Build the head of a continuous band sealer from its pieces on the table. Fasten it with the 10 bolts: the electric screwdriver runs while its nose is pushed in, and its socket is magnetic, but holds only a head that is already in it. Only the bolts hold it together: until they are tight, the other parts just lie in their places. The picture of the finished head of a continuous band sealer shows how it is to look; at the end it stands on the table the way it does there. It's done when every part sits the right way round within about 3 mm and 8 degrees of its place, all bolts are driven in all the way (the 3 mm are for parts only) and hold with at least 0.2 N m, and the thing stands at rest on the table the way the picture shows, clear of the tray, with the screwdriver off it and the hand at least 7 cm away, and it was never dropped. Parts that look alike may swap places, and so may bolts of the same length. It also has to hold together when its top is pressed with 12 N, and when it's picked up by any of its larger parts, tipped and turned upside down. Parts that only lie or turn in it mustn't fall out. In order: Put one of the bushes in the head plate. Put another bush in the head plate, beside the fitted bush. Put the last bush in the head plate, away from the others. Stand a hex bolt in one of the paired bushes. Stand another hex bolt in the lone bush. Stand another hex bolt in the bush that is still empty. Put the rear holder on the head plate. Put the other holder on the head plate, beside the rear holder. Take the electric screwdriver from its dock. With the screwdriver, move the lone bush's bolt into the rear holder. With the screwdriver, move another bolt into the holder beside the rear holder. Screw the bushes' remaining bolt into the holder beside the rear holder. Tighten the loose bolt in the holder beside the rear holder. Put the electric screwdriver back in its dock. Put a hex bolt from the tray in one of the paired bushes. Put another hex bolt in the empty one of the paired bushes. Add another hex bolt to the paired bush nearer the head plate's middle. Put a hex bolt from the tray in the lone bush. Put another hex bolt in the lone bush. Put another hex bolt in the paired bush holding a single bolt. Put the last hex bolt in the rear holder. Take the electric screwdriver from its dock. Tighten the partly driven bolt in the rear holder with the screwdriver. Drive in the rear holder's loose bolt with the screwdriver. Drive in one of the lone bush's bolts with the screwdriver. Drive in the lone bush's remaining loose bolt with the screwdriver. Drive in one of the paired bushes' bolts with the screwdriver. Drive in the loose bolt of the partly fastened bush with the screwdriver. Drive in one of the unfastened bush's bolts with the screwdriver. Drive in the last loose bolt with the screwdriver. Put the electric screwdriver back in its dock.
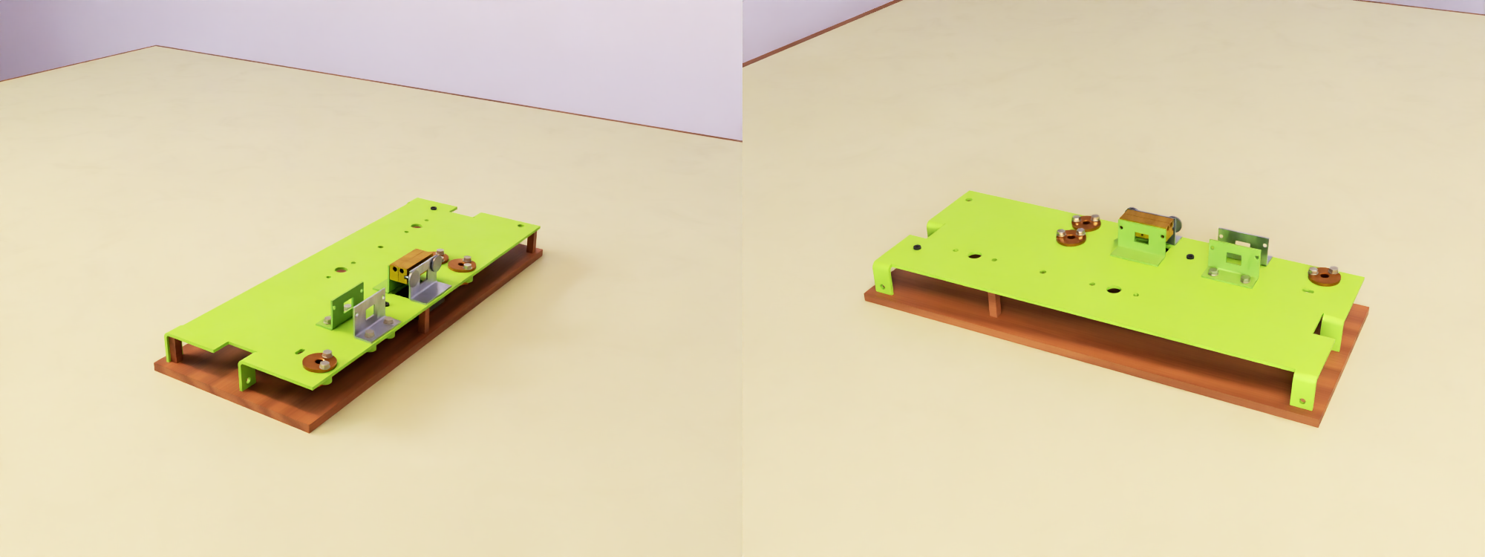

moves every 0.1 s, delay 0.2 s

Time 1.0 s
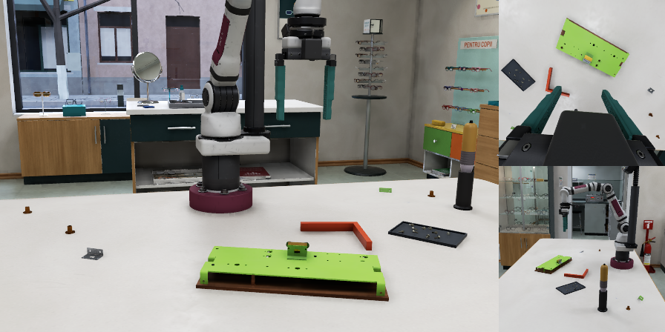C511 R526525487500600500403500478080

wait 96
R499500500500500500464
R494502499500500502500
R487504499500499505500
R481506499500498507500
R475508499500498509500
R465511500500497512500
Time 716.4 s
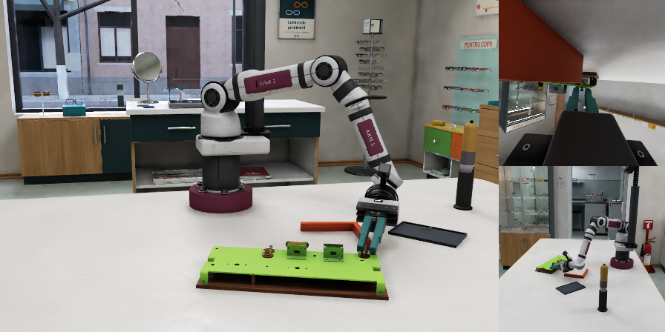C511 R556585473464532413592500462012

hold
hold
hold
hold
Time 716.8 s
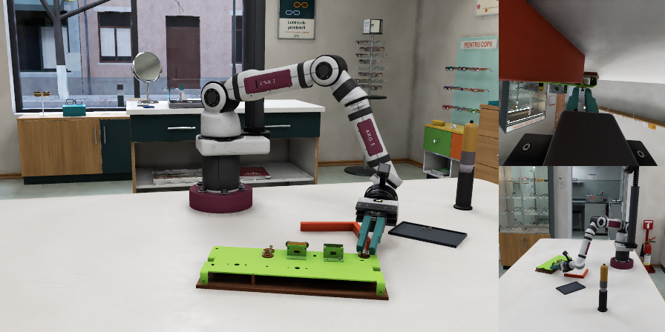C511 R555585473464532413592500462012

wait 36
R500499500500500500524
R501498500
R501497501
R502496502
R502495502501501499500
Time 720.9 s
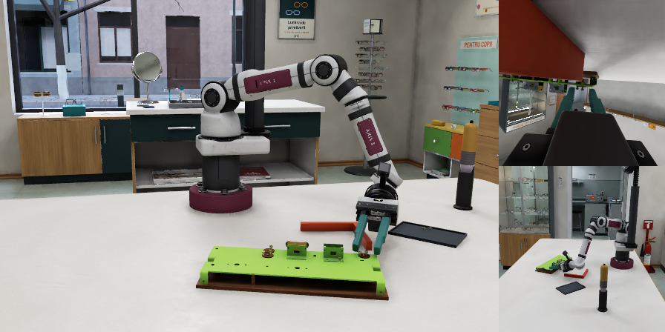C511 R556584473464532413592500462036

R503492503501502497500
R507490507502503495500
R513491515504506490500
R519493523507510485500
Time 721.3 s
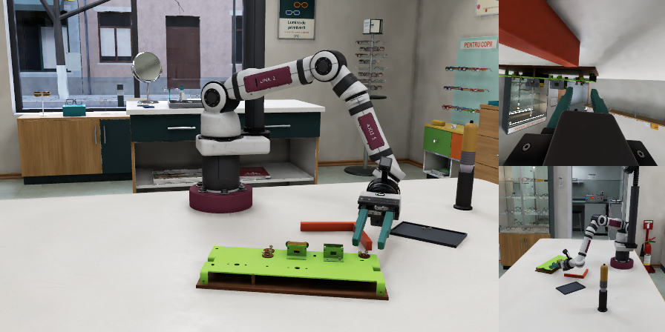C511 R557581475463535414591497459036

R526493531511514480500
R531494537514516476500
R534498541516516475500
R534501541518516475500
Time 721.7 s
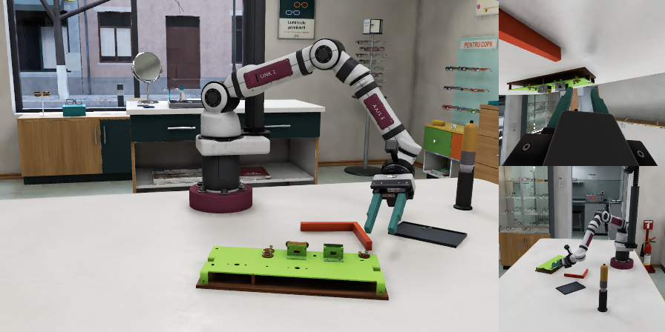C511 R567578487461556427579480443036

R534504541519516476500
R535505542520516477500
R535507544521516478500
R534507545522516478500
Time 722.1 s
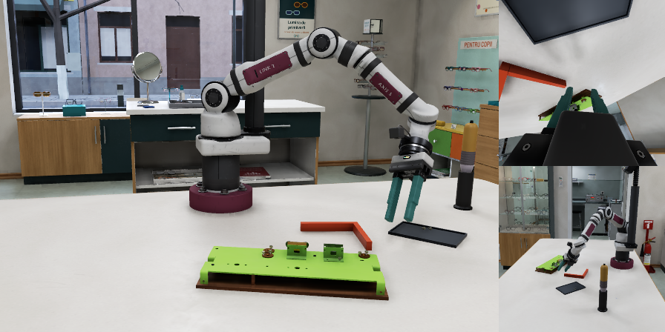C511 R579579502469580449559474424036

R533507545523516480500
R531506542522514482500
R525507533518511486500
R518507523513508490500
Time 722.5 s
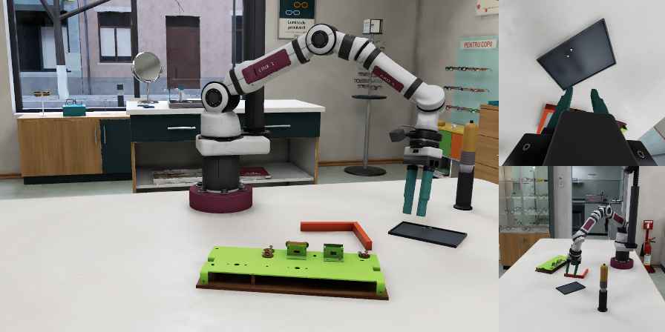C511 R595582523490598484531488406036

R512508515509506494500
R507508509506504496500
R503507505
R502505502502501499500
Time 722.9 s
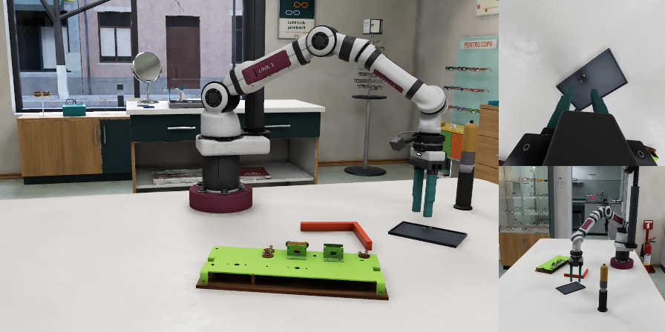C511 R600584530498600498522498403036

hold
hold
hold
hold
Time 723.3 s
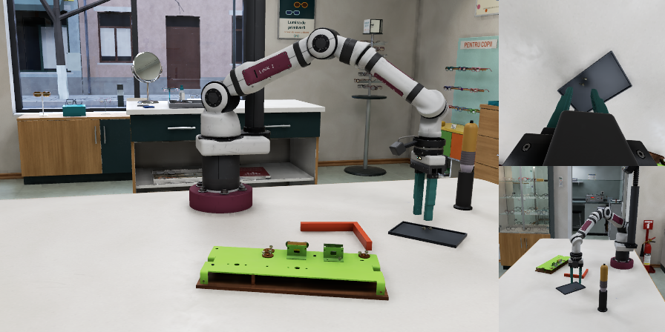C511 R601586531500600500521500402036

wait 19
R500500500500500500484
R499502500
R499505500
R499507500
R500509500500499500500
R500510500
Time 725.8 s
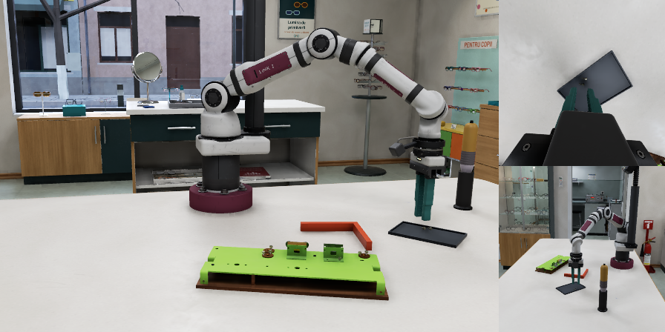C511 R601587531500600500521500402020

R500509500
R499508500
R499507500
R500505500
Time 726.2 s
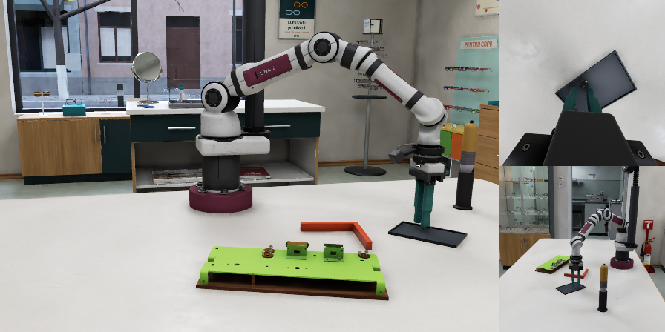C511 R601591531500600500522500402020

R501503500
R501502500
hold
R500501500
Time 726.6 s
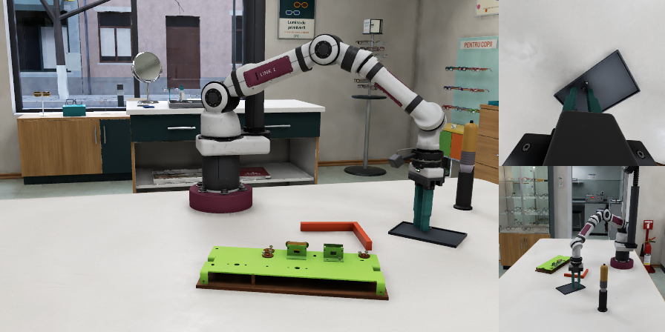C511 R601593531499600500522500402020

R500501501500500499481
hold
R500500500500500500500
hold
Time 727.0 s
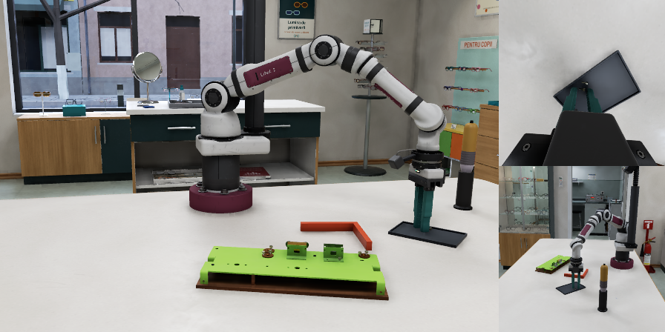C511 R601593531500600500522500402013

hold
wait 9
R500498500
R499496499500501500500
R499495498500502500500
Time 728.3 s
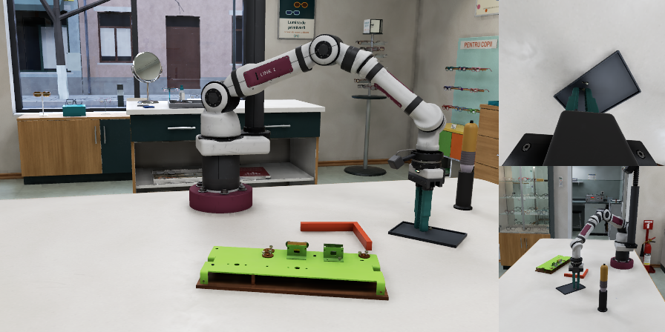C511 R601593531500600500522500402012

R498494496500504500500
R497492494500506500500
R496493491500511500500
R494496488500515500500
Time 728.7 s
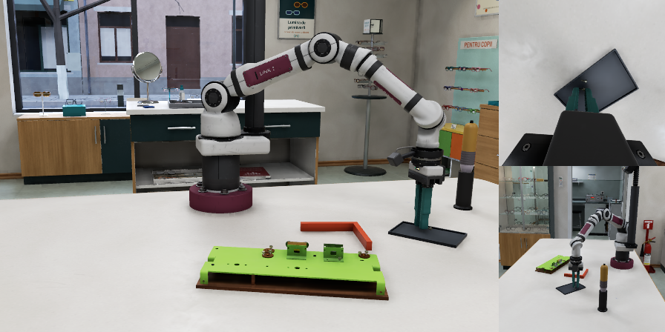C511 R600591530500600500518500402012

R494499487500515500500
R496501489500513500500
R497504492500510501500
R499506494500507500500
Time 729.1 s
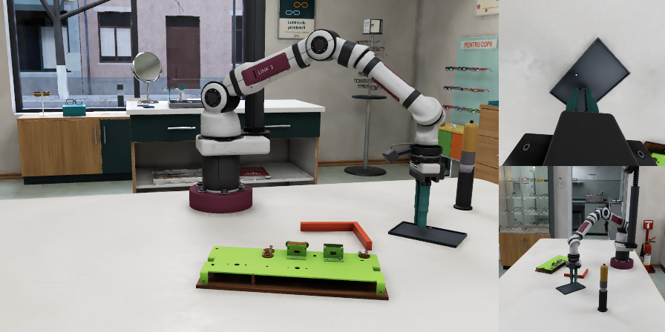C511 R598590525500600500501500400012

R499506496500504500500
R499505497500503500500
R499504498
R500503498
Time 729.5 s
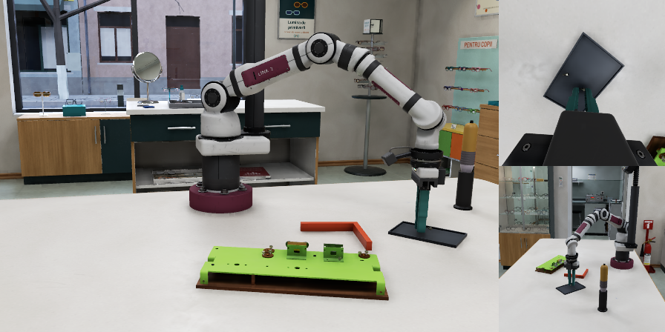C511 R597592523500600500489500401012

R500503499
R500502499500501500500
hold
hold
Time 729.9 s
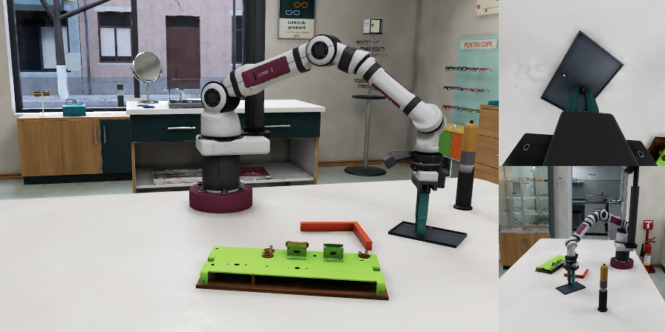C511 R597593522500600500488500401012

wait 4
R500500500500500500515
R500500500500500500509
hold
hold
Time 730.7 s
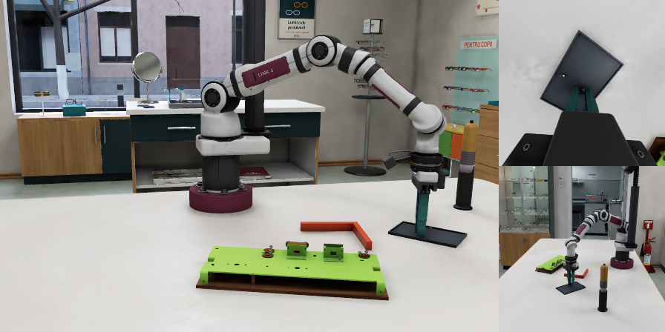C511 R597593522500600500487500401023

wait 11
R500499501
R499498501500499500500
R500496500
R501495500500499500500
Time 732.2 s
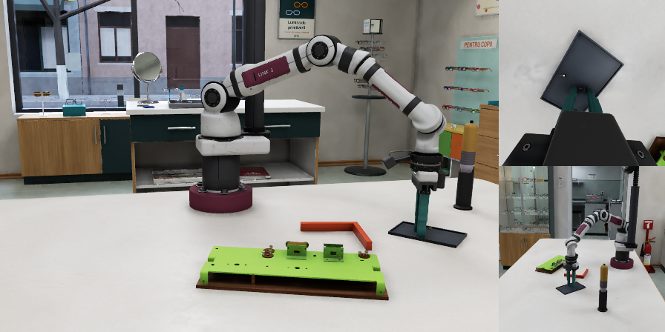C511 R597593522500600500487500401021

R501494500500497500500
R501492499500494500500
R500492499500490500500
R500493500501485500500
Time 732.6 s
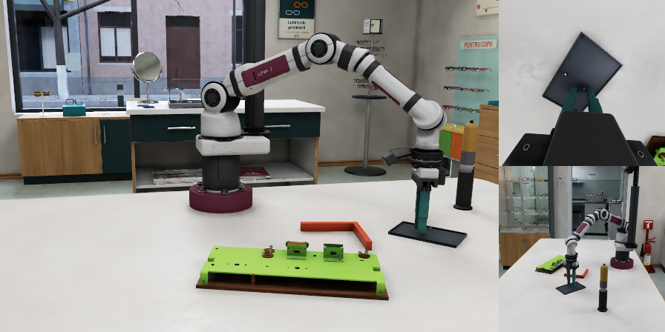C511 R597590522500600500492500400021

R500494499501477500500
R501494499502470499500
R501494499502467499500
R501495499502467499509
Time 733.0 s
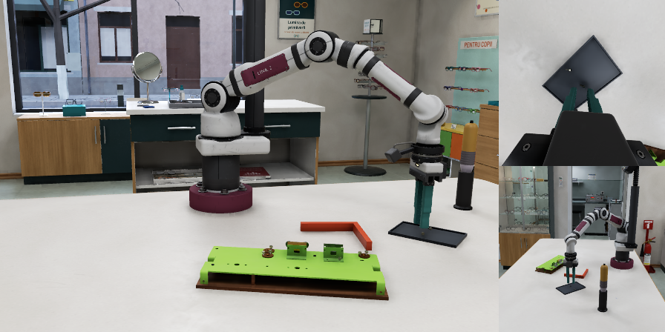C511 R597588522500600502523502403021

R501495499502467499500
R501495498502466498500
R501495498501466498500
R502495498501467498500
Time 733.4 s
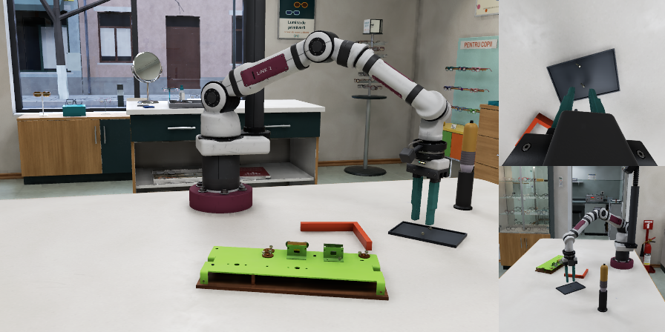C511 R598585521500600505566504425030

R501496498502468498500
R501496498502469497500
R501497499501474497500
R500499500500481498500
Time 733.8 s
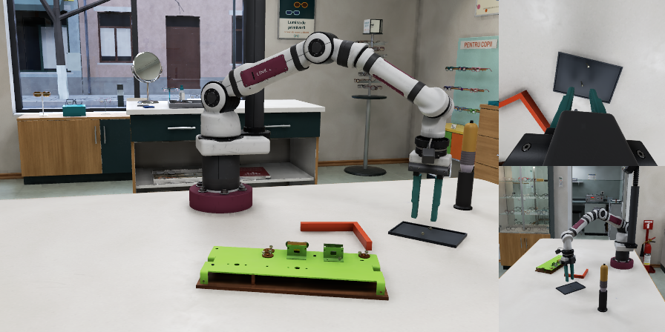C511 R598584521500600508591503458030

R500503500500487499500
R500505499501491499500
R501506499501494500500
R501505499500497500500
